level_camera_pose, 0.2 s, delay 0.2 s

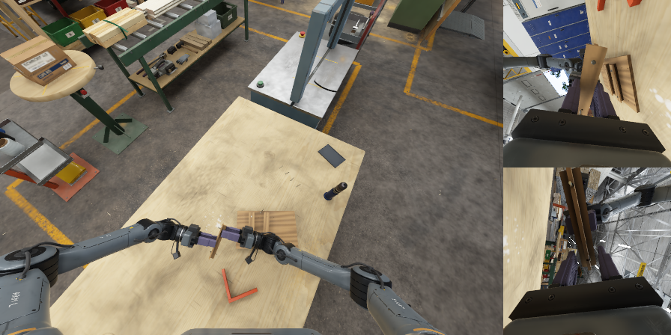R -115 772 67, -96 -19 23, 6 -88 -46, 40. L -164 789 30, 96 19 -21, -7 88 47, 28. Base. Head 0 64. Camera 931, 0 90 44, 100 0 0
R471693267404481523506412454040 L459697258596519479493588547028 B500500500 E500500

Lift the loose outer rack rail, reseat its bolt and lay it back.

R473695263407478530506411454040 L459697257596519479493588547000 E501500
